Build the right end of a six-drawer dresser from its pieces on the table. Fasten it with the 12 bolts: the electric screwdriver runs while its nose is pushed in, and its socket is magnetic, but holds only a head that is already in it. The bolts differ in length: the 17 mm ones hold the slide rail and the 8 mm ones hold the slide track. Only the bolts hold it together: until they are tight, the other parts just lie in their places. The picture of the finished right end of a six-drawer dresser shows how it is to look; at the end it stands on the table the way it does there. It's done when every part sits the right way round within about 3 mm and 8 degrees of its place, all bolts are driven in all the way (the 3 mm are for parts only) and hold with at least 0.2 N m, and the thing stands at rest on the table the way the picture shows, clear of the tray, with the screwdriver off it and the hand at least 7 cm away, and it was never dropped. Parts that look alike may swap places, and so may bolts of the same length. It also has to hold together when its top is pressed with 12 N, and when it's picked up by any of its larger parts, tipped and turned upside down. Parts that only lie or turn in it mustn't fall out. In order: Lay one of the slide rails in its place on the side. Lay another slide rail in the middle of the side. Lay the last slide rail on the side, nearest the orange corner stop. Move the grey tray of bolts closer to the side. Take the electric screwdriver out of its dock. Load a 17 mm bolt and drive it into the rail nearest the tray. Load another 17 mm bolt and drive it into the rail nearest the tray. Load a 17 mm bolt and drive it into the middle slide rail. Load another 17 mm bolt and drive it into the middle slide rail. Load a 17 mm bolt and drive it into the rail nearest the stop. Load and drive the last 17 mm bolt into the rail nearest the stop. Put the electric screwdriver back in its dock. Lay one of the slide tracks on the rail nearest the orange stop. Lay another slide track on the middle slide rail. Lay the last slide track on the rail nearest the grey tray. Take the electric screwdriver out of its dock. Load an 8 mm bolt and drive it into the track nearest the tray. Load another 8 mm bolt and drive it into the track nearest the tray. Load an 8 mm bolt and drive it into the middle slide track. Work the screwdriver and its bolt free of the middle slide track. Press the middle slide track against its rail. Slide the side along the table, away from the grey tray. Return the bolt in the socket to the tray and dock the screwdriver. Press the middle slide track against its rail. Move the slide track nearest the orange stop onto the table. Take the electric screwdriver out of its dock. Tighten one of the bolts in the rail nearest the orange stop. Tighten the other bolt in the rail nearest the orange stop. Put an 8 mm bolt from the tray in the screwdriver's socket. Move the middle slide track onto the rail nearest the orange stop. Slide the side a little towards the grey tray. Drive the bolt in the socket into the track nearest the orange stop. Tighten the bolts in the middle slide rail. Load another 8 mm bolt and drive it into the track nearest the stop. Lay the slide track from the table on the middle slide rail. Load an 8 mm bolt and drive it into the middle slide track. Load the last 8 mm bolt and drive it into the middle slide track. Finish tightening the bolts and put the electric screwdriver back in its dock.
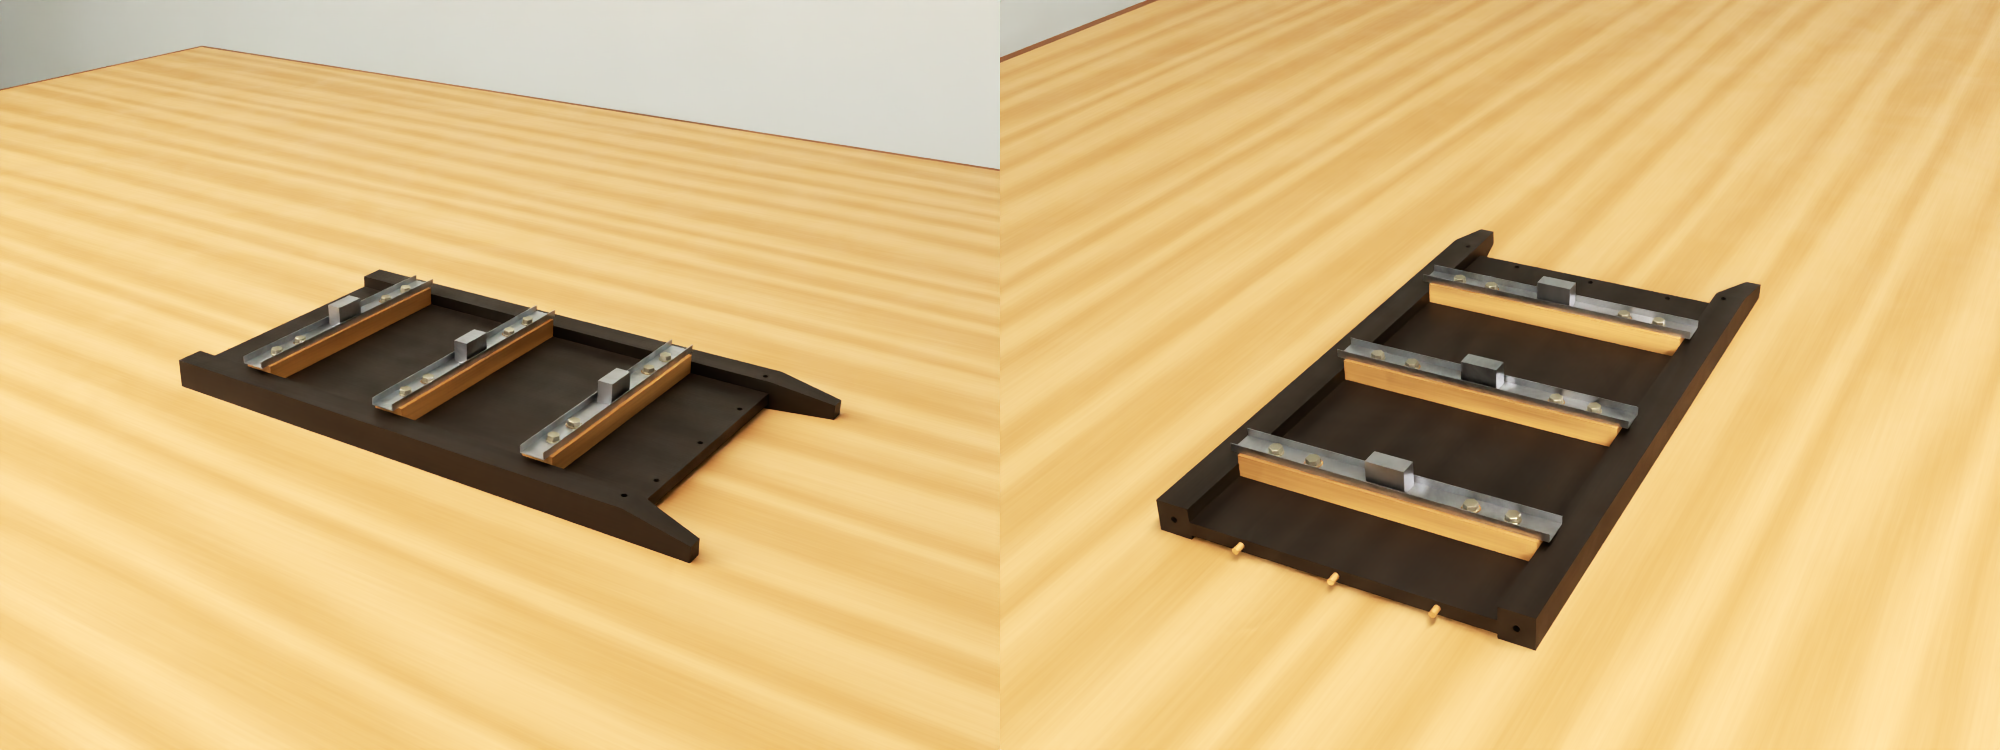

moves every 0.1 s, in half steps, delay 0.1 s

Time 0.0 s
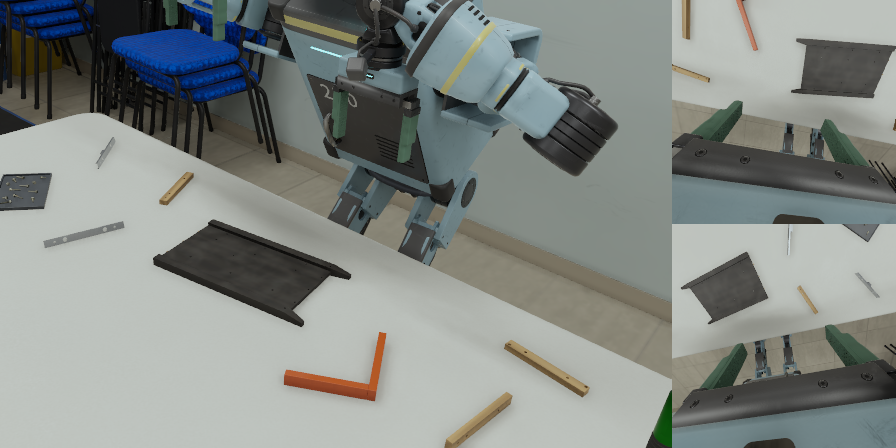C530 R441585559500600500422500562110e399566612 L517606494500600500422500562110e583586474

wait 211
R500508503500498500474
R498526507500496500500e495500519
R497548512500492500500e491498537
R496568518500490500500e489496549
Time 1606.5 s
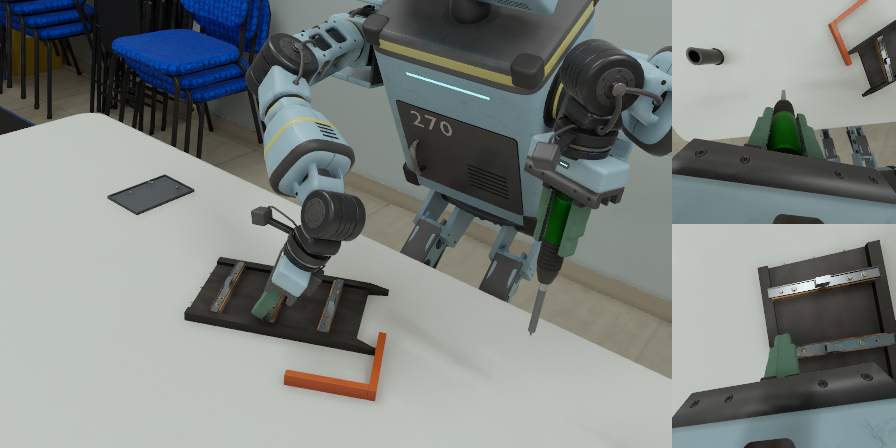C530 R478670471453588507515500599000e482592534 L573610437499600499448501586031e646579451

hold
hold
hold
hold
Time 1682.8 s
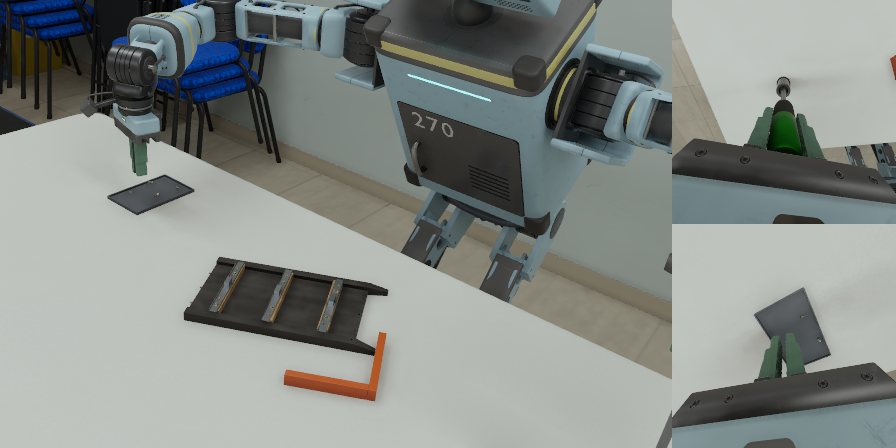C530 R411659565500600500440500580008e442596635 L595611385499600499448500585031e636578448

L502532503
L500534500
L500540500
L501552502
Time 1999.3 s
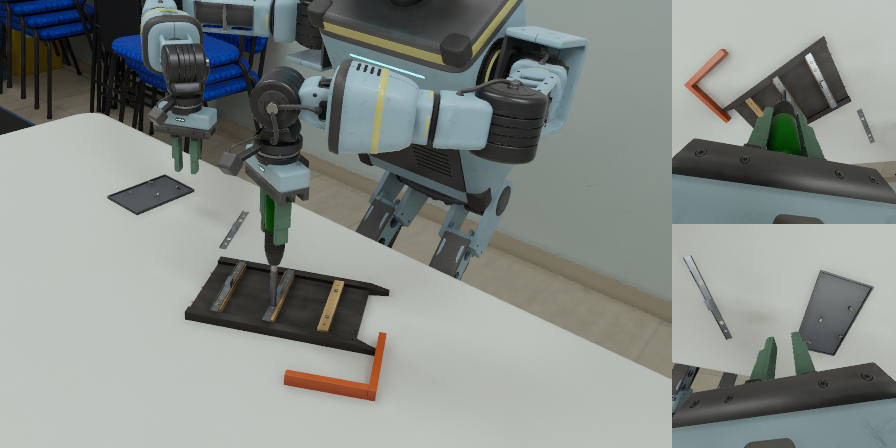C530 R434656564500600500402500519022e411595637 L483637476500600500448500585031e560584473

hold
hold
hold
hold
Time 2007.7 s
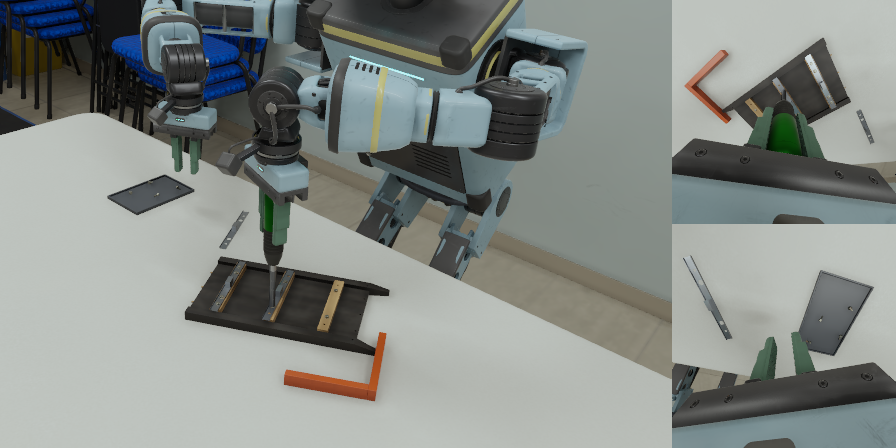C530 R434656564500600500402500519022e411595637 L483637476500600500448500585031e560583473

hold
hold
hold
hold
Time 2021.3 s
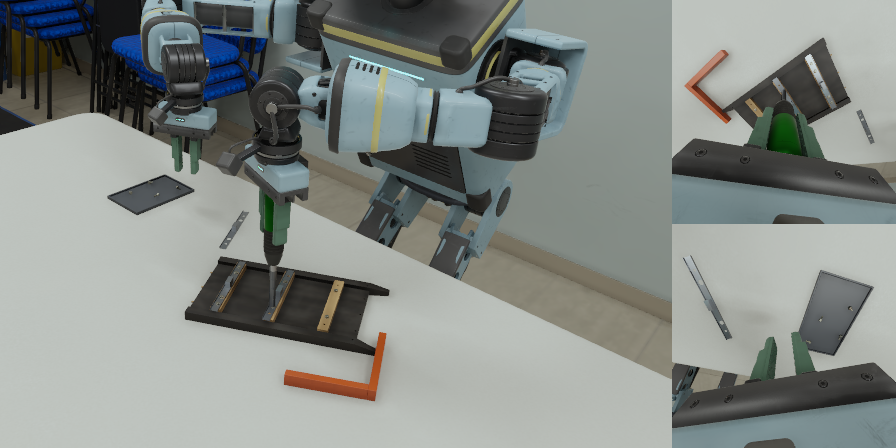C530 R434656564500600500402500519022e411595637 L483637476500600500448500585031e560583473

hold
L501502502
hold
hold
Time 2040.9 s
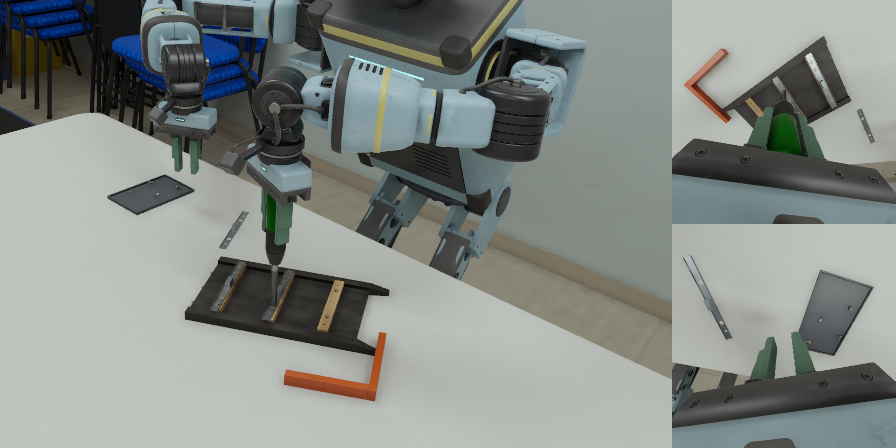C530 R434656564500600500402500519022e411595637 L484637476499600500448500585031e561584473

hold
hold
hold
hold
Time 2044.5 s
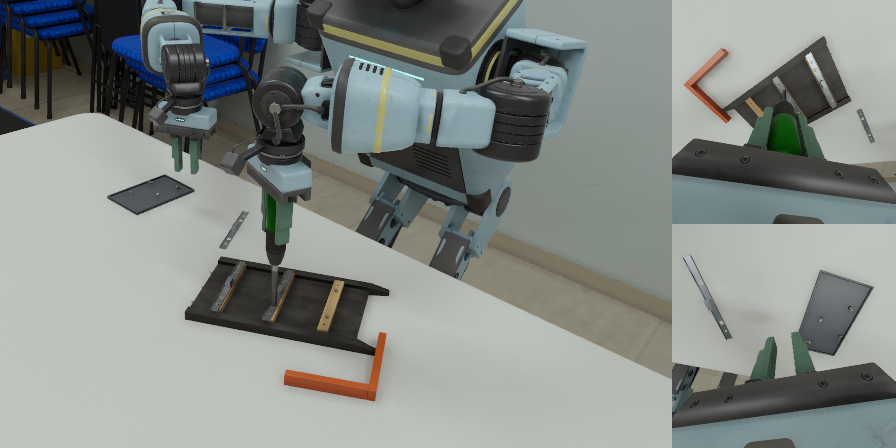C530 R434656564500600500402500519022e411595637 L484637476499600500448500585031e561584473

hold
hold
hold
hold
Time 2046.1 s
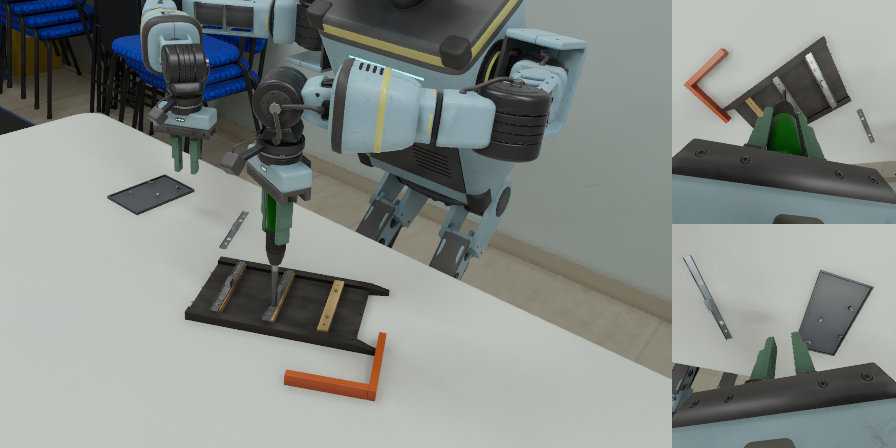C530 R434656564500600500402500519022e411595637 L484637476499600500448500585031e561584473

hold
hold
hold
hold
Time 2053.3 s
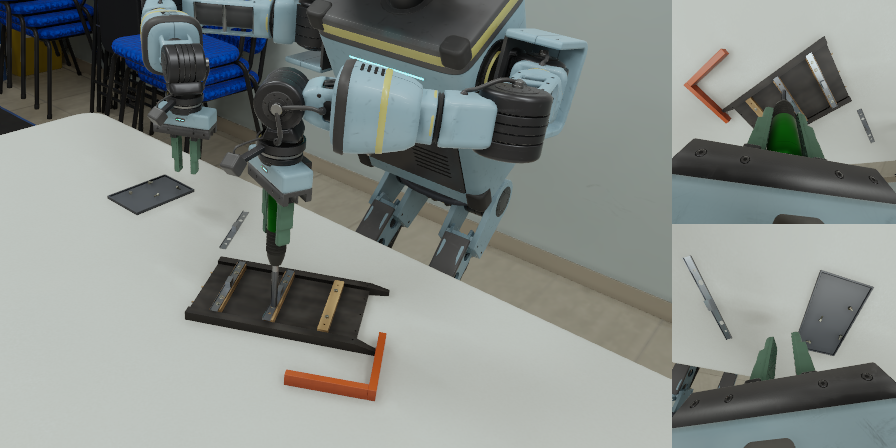C530 R434656564500600500402500519022e411595637 L484637476499600500448499585031e561584472

hold
hold
hold
hold
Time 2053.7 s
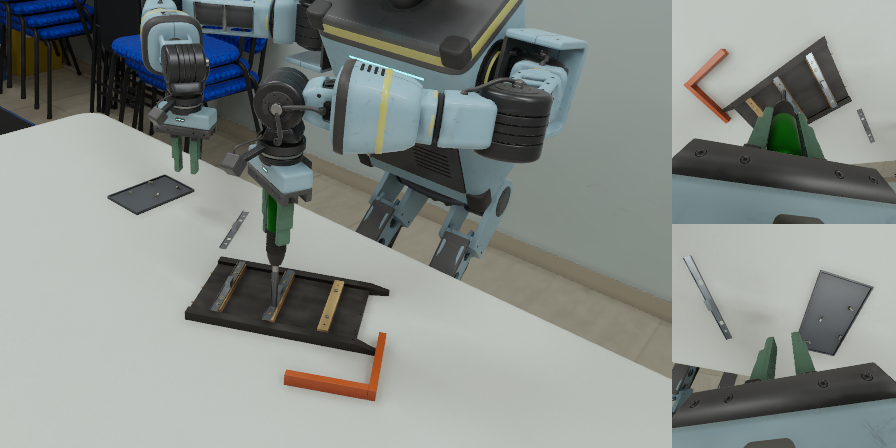C530 R434656564500600500402500519022e411595637 L484637476499600500448499585031e561584472

hold
hold
hold
hold
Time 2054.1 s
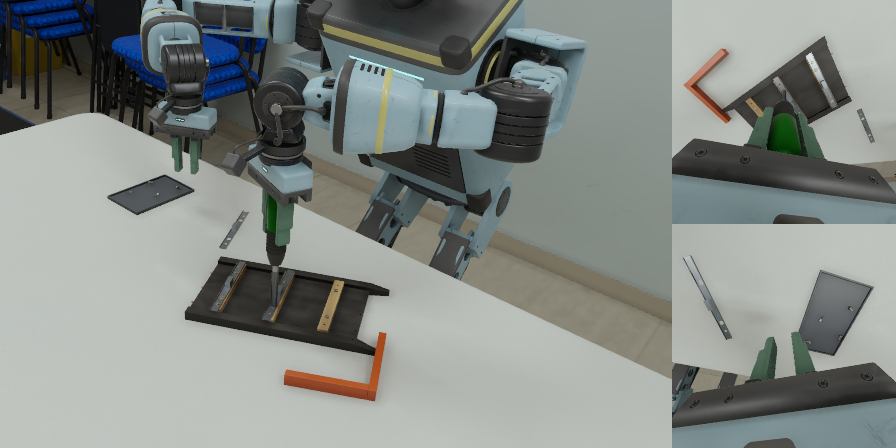C530 R434656564500600500402500519022e411595637 L484637476499600500448499585031e561584472

hold
hold
hold
hold
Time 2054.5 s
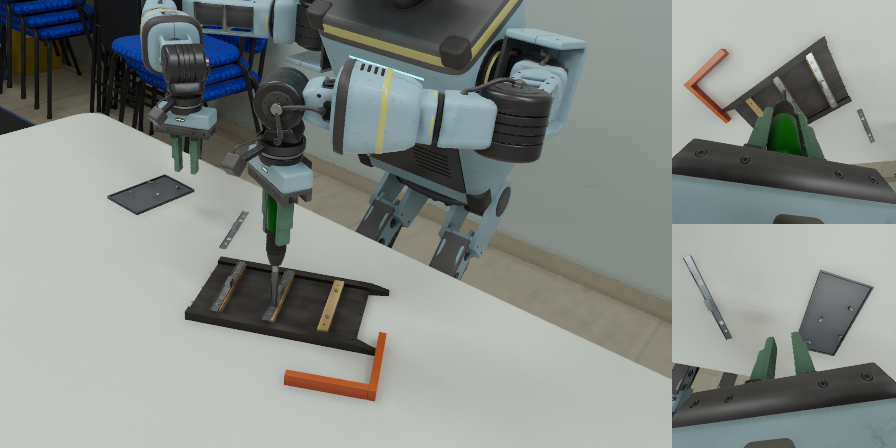C530 R434656564500600500402500519022e411595637 L484637476499600500448499585031e561584472

hold
hold
hold
hold
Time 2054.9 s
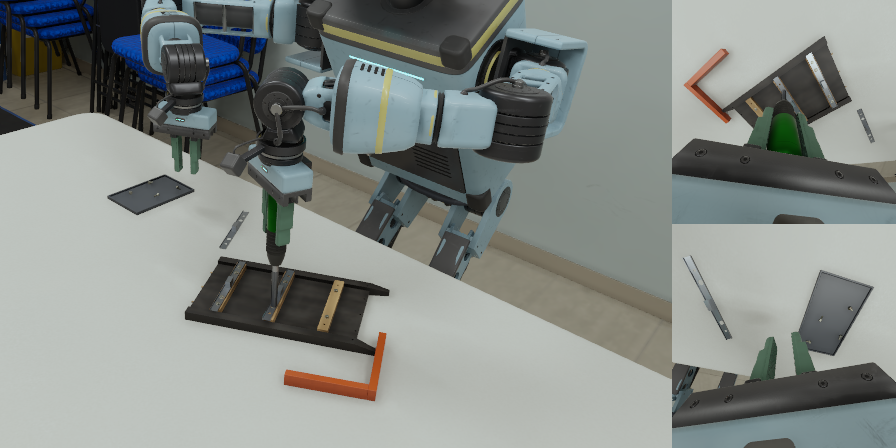C530 R434656564500600500402500519022e411595637 L484637476499600500448499585031e561584472

hold
hold
hold
hold
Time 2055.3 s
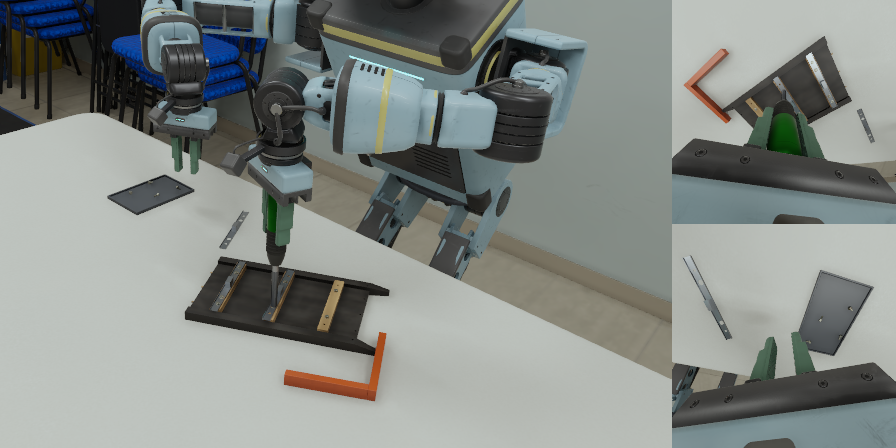C530 R434656564500600500402500519022e411595637 L484637476499600500448499585031e561584472

hold
hold
hold
hold
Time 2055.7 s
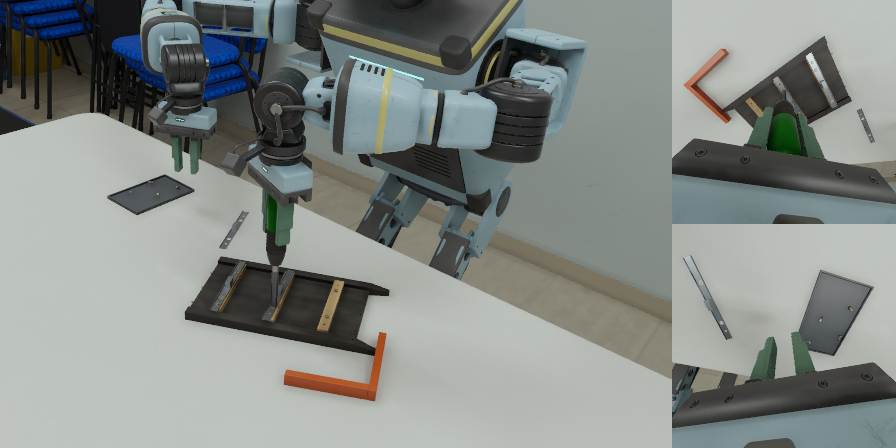C530 R434656564500600500402500519022e411595637 L484637476499600500448499585031e561584472

hold
hold
hold
hold
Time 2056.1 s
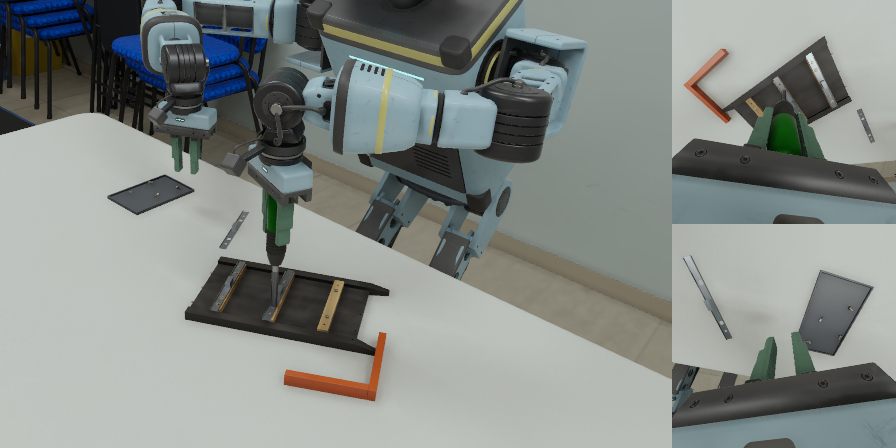C530 R434656564500600500402500519022e411595637 L484637476499600500448499585031e561584472

hold
hold
hold
hold
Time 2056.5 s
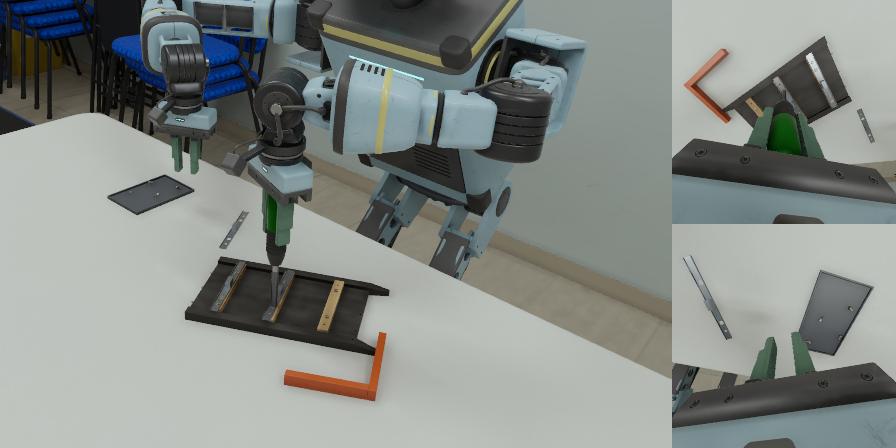C530 R434656564500600500402500519022e411595637 L484637476499600500448499585031e561584472

hold
hold
hold
hold
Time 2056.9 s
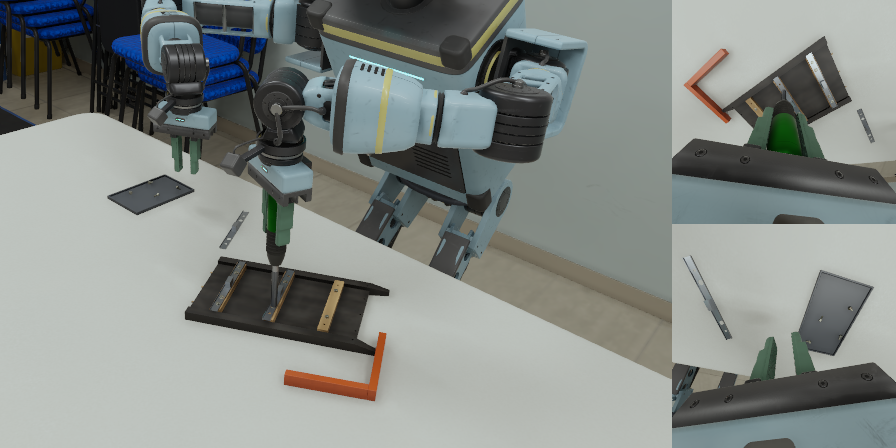C530 R434656564500600500402500519022e411595637 L484637476499600500448499585031e561584472

hold
hold
hold
hold
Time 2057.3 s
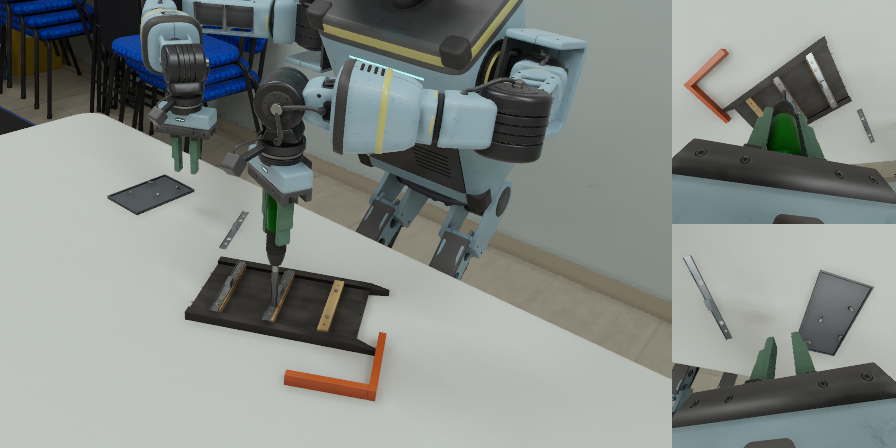C530 R434656564500600500402500519022e411595637 L484637476499600500448499585031e561584472

hold
hold
hold
hold
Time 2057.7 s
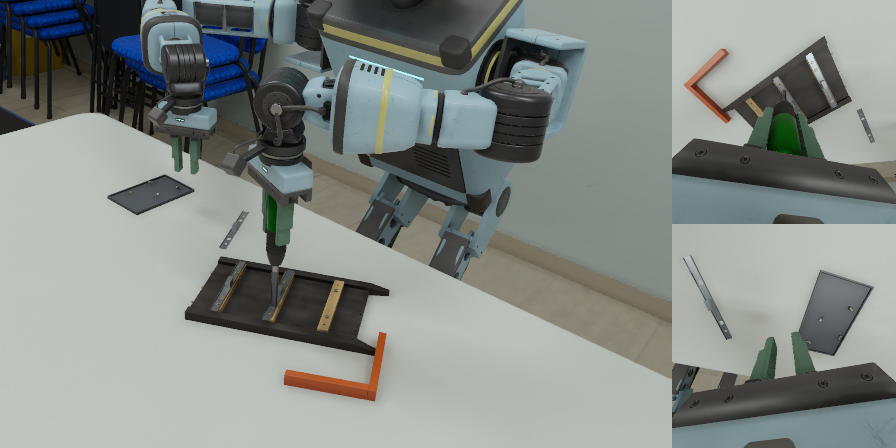C530 R434656564500600500402500519022e411595637 L484637476499600500448499585031e561584472

hold
hold
hold
hold
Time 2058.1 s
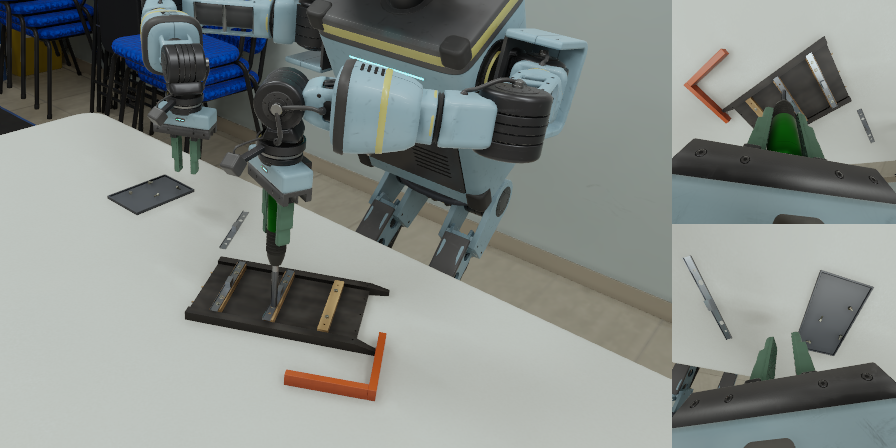C530 R434656564500600500402500519022e411595637 L484637476499600500448499585031e561584472

hold
hold
hold
hold
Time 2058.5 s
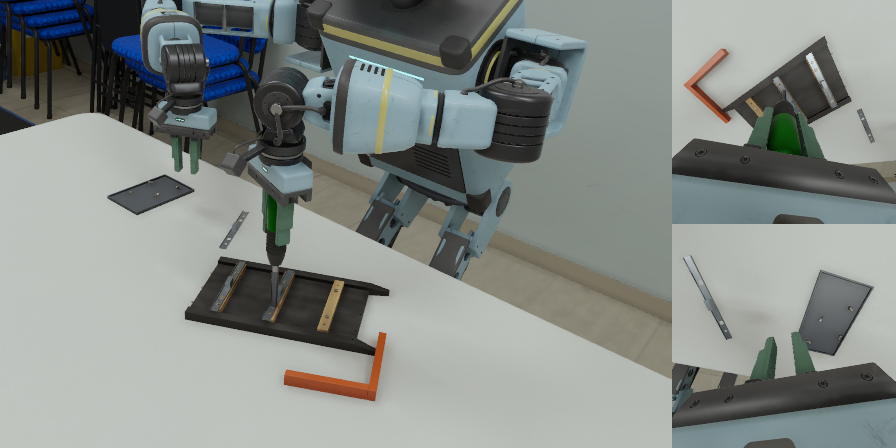C530 R434656564500600500402500519022e411595637 L484637476499600500448499585031e561584472

hold
hold
hold
hold
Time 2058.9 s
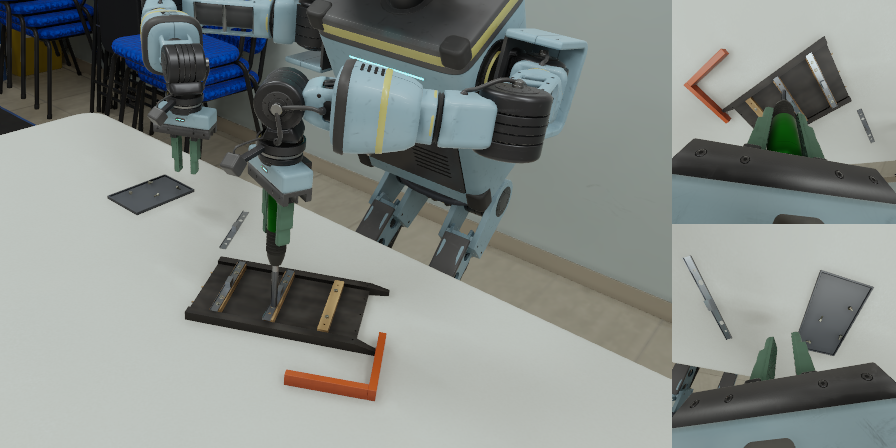C530 R434656564500600500402500519022e411595637 L484637476499600500448499585031e561584472

hold
hold
hold
hold
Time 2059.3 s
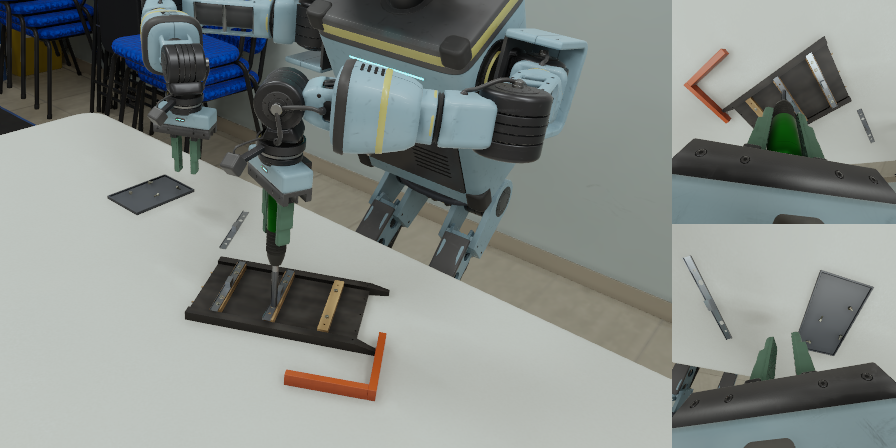C530 R434656564500600500402500519022e411595637 L484637476499600500448499585031e561584472

hold
hold
hold
hold
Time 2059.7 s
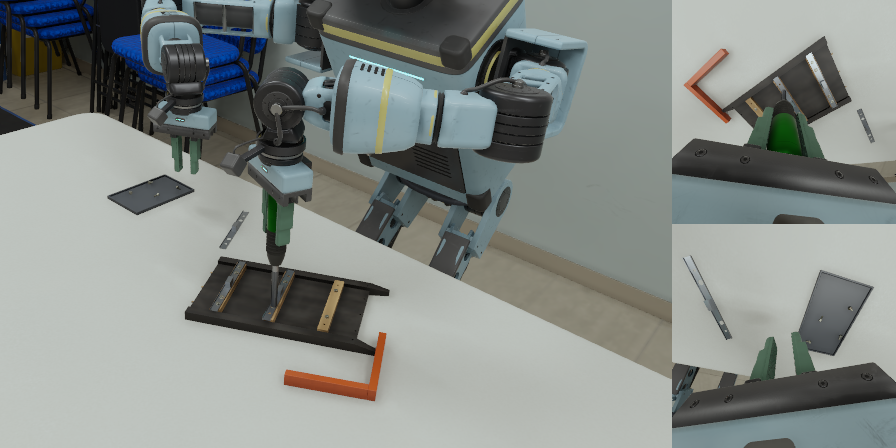C530 R434656564500600500402500519022e411595637 L484637476499600500448499585031e561584472

hold
L500502500
L500504500
L500506500
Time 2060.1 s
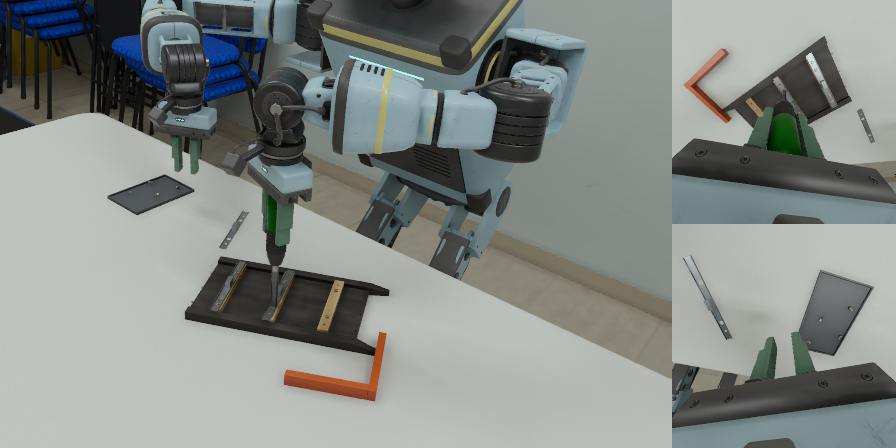C530 R434656564500600500402500519022e411595637 L484637476499600500448499585031e561584472

L500508500
L500510500
hold
hold
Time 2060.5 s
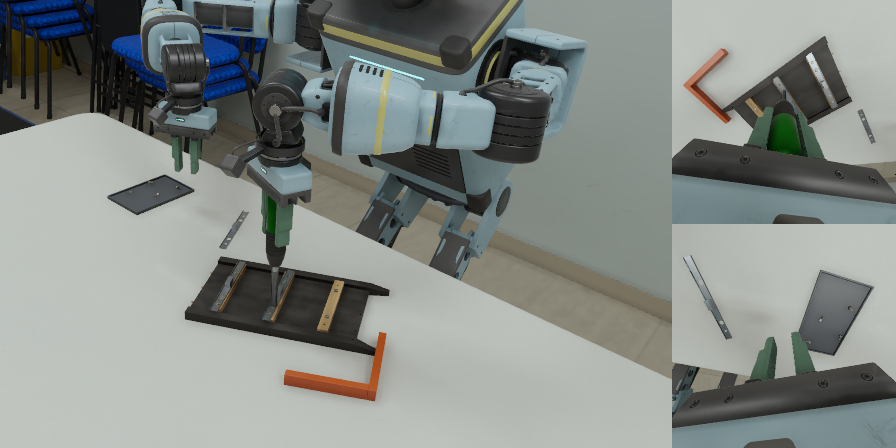C530 R434656564500600500402500519022e411595637 L484638476499600500448500585031e561584473

hold
hold
hold
hold
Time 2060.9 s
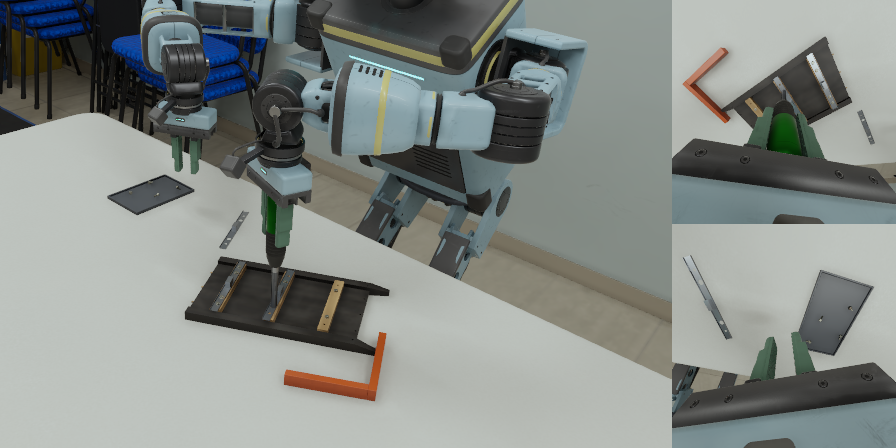C530 R434656564500600500402500519022e411595637 L484638476500600500447500585031e561584473

hold
hold
hold
hold
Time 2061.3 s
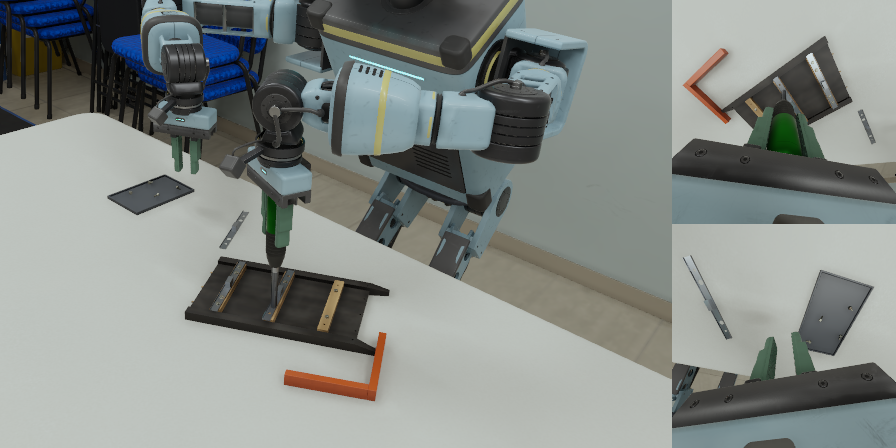C530 R434656564500600500402500519022e411595637 L484638476500600500448500585031e561584473

hold
hold
hold
hold
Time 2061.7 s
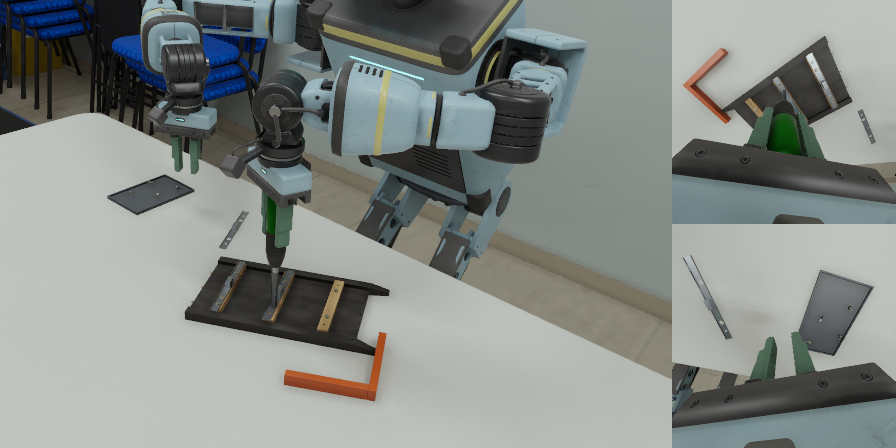C530 R434656564500600500402500519022e411595637 L484638476500600500448500585031e561584473

hold
hold
hold
hold
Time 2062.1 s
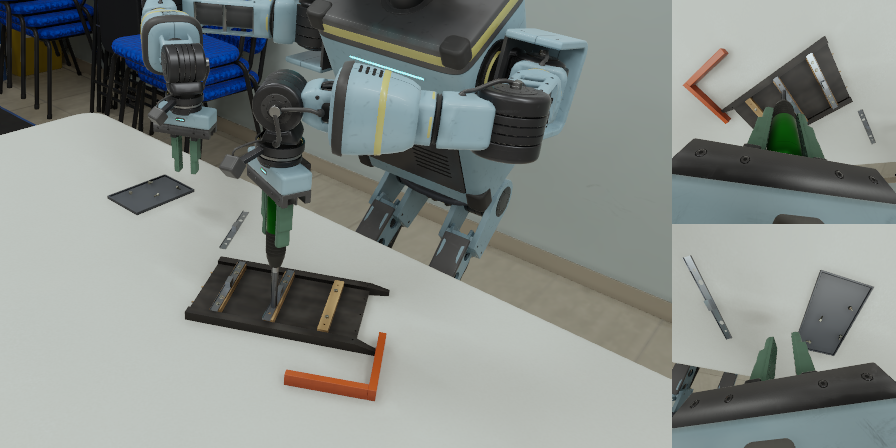C530 R434656564500600500402500519022e411595637 L484638476500600500448500585031e561584473

hold
hold
hold
hold
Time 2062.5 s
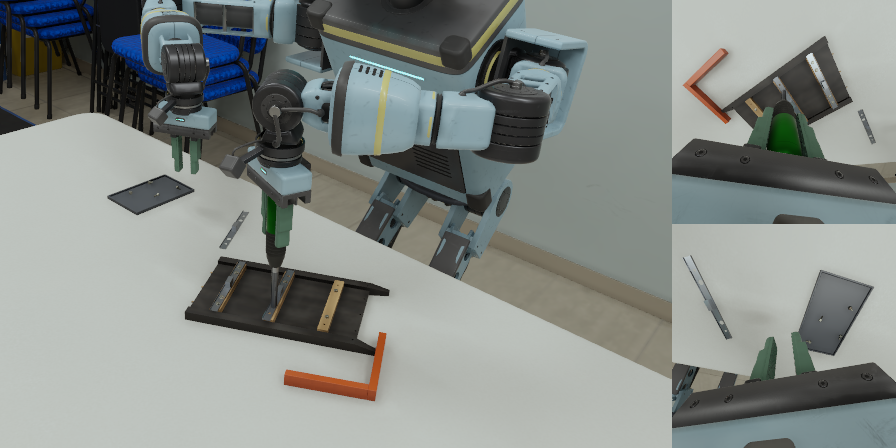C530 R434656564500600500402500519022e411595637 L484638476500600500448500585031e561584473

hold
hold
hold
hold
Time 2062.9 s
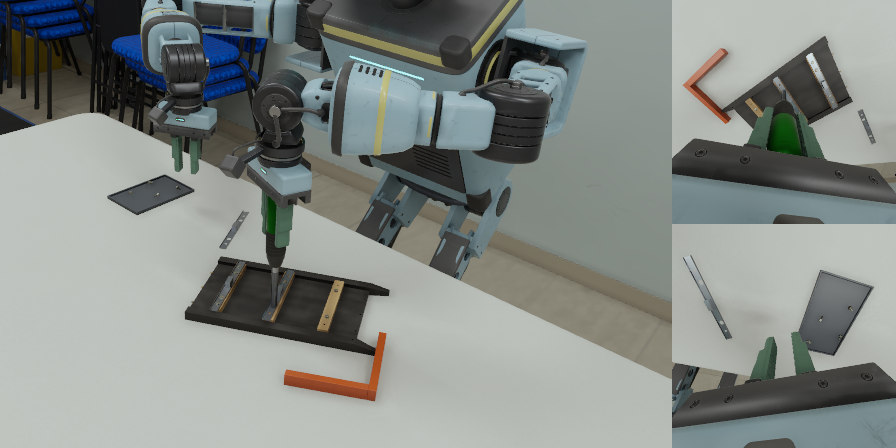C530 R434656564500600500402500519022e411595637 L484638476500600500448500585031e561584473

hold
hold
hold
hold
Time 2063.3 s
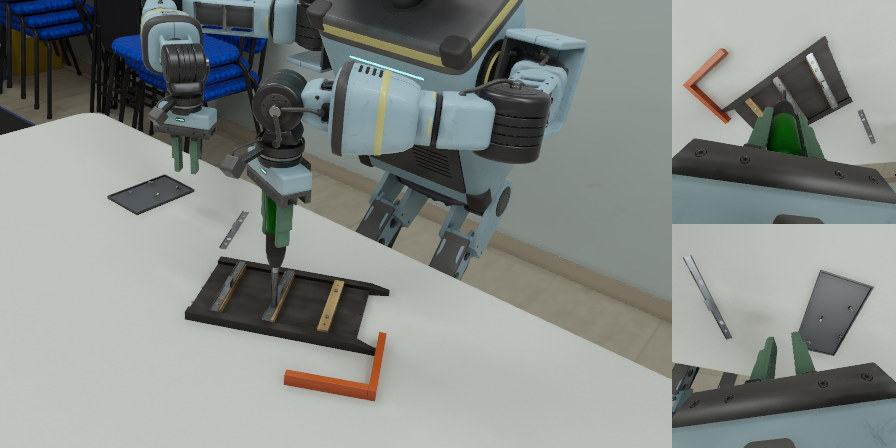C530 R434656564500600500402500519022e411595637 L484638476500600500448500585031e561584473

hold
hold
hold
hold
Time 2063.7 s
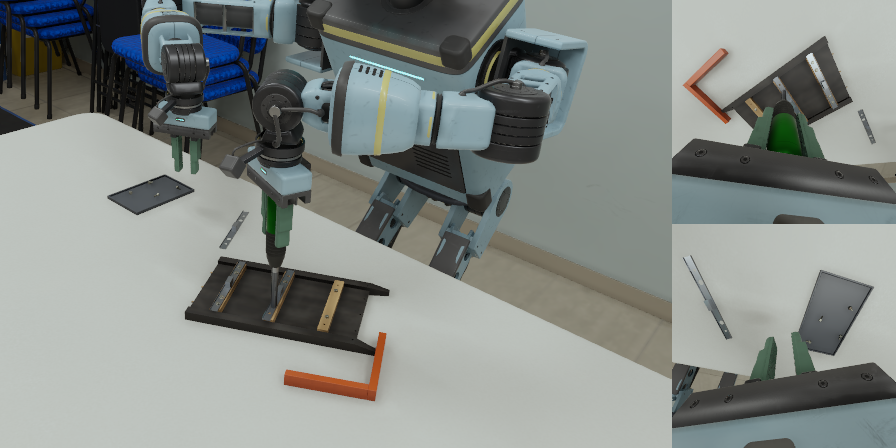C530 R434656564500600500402500519022e411595637 L484638476500600500448500585031e561584473

hold
hold
hold
hold
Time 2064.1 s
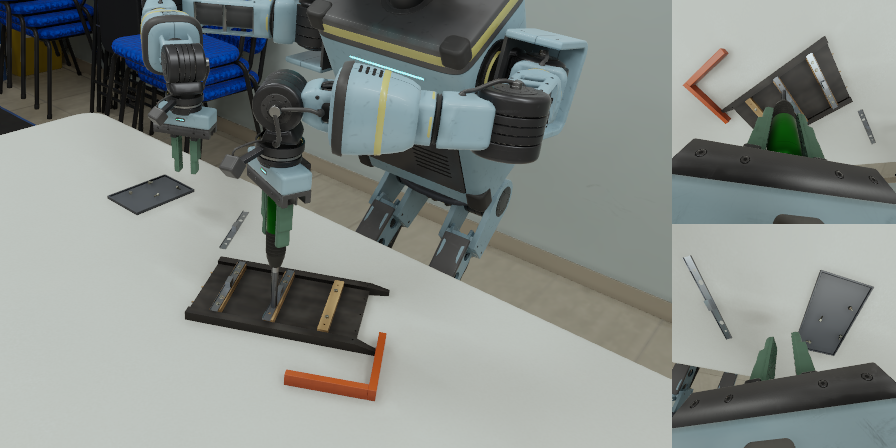C530 R434656564500600500402500519022e411595637 L484638476500600500448500585031e561584473

hold
hold
hold
hold
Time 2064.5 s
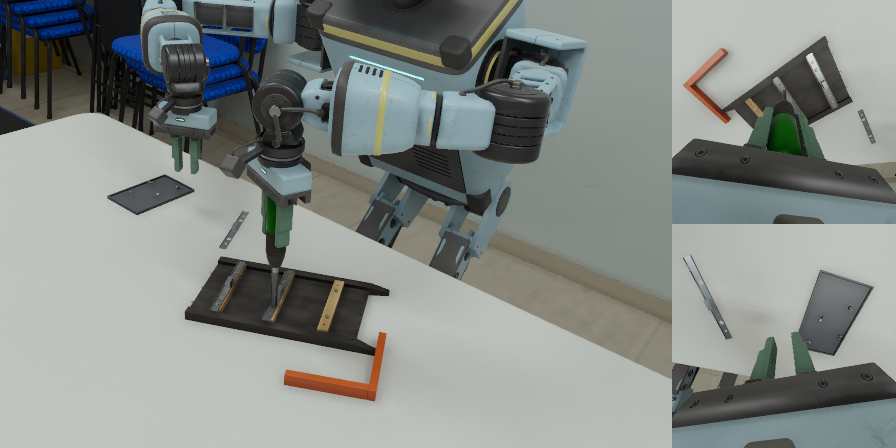C530 R434656564500600500402500519022e411595637 L484638476500600500448500585031e561584473

hold
hold
hold
hold
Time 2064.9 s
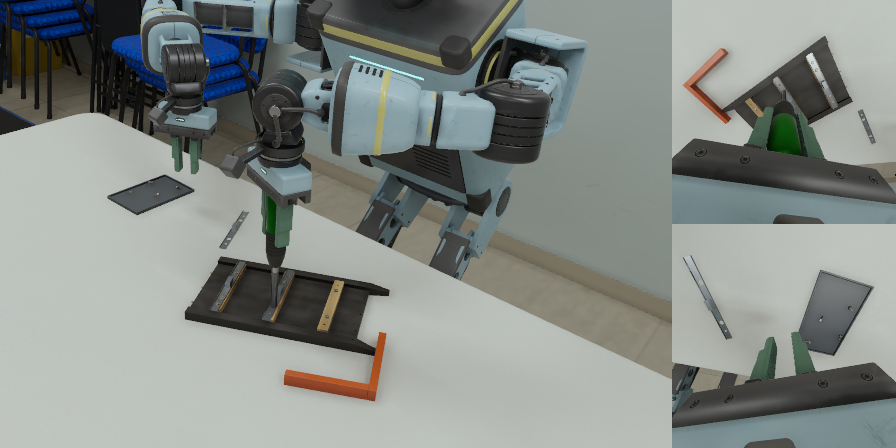C530 R434656564500600500402500519022e411595637 L484638476500600500448500585031e561584473

hold
hold
hold
hold
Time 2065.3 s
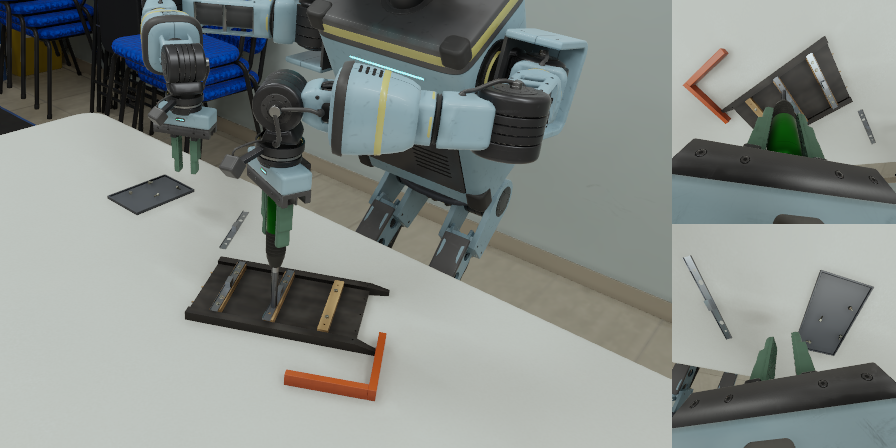C530 R434656564500600500402500519022e411595637 L484638476500600500448500585031e561584473

hold
hold
hold
hold
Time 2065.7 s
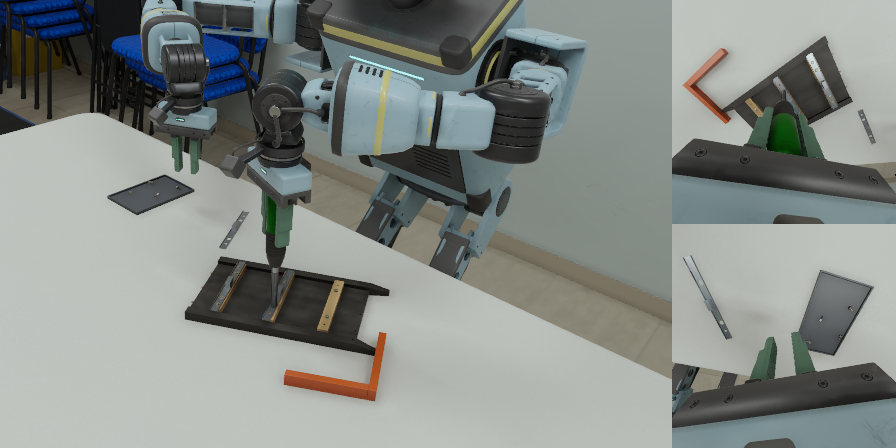C530 R434656564500600500402500519022e411595637 L484638476500600500448500585031e561584473

hold
hold
hold
hold
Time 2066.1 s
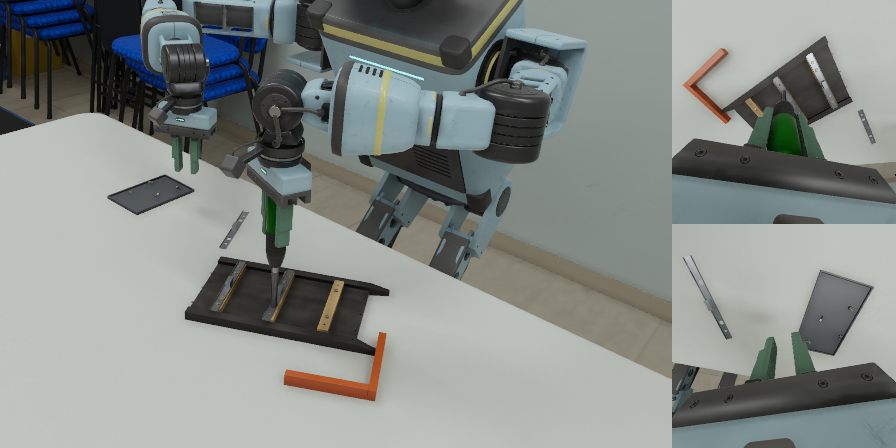C530 R434656564500600500402500519022e411595637 L484638476500600500448500585031e561584473

hold
hold
hold
hold
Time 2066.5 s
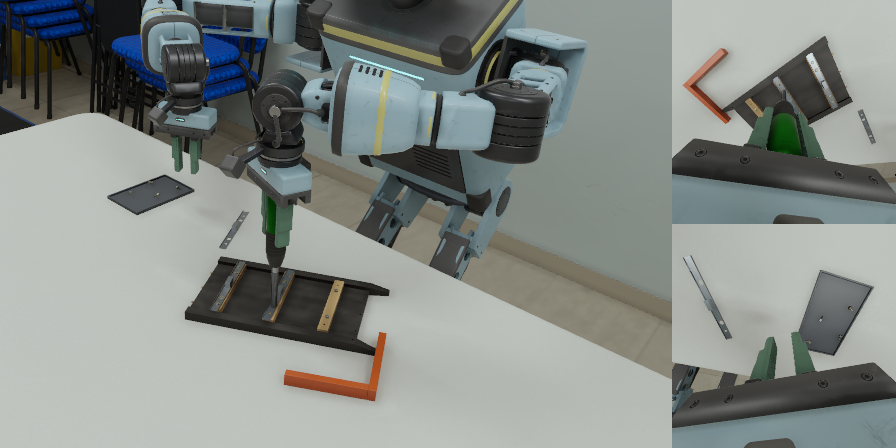C530 R434656564500600500402500519022e411595637 L484638476500600500448500585031e561584473

hold
hold
hold
hold
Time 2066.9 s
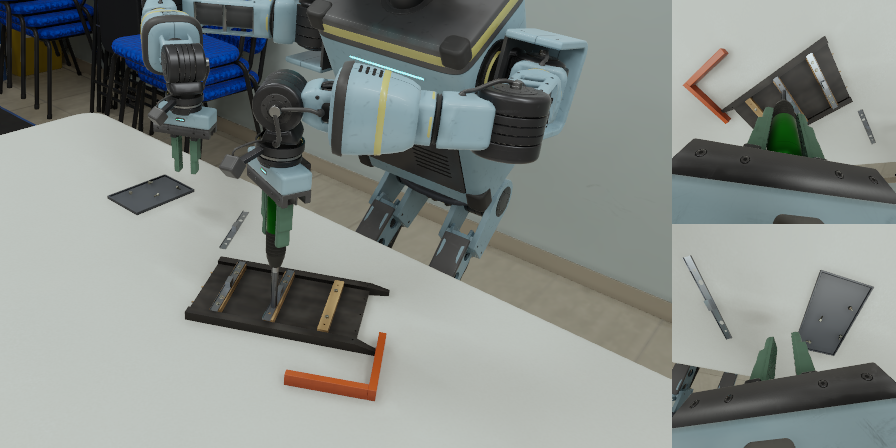C530 R434656564500600500402500519022e411595637 L484638476500600500448500585031e561584473

hold
hold
hold
hold
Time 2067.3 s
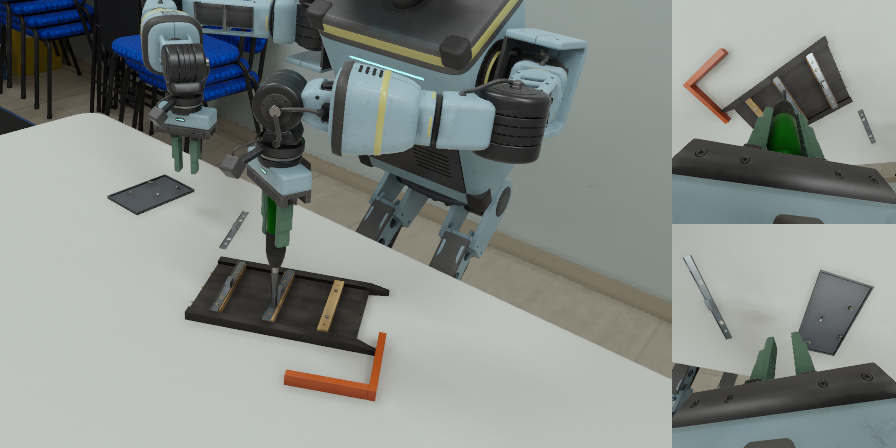C530 R434656564500600500402500519022e411595637 L484638476500600500448500585031e561584473

hold
hold
hold
hold
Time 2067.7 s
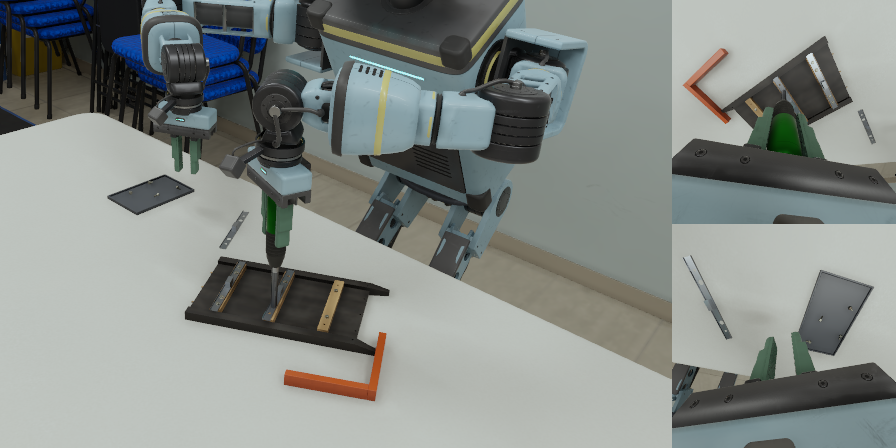C530 R434656564500600500402500519022e411595637 L484638476500600500448500585031e561584473

hold
hold
hold
hold
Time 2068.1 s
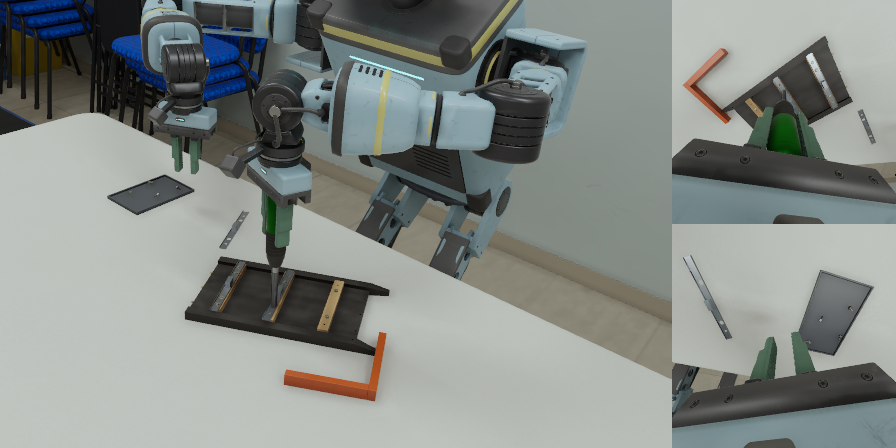C530 R434656564500600500402500519022e411595637 L484638476500600500448500585031e561584473

hold
hold
hold
hold
